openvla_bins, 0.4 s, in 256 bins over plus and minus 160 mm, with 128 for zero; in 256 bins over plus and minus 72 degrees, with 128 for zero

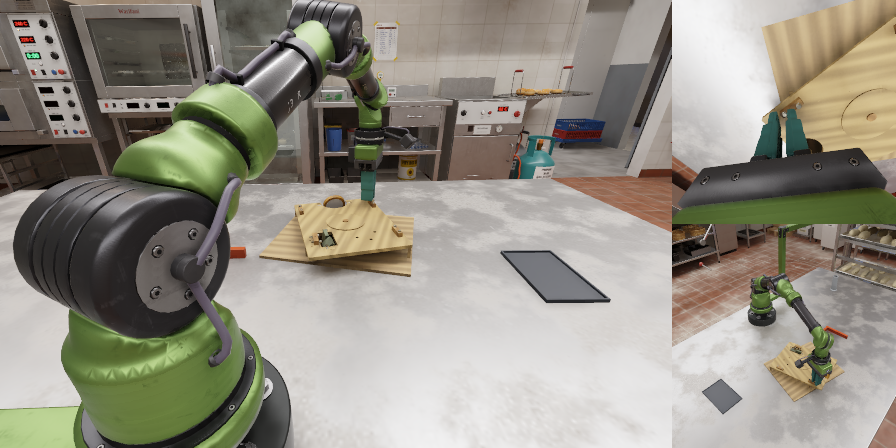R 77 -72 752, 1 91 42, -28 41 -87, 12. Camera 314, -1 -90 -43

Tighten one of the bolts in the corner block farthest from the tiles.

128 129 126 127 75 103 32
